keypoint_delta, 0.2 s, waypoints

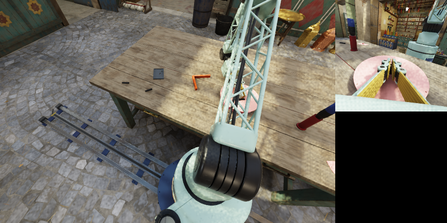R 456 610 539, 9 18 -98, -100 0 -9, 5. Base. Camera 663, 0 83 56, 100 0 0

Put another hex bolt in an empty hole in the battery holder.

R500500501514500501486500499
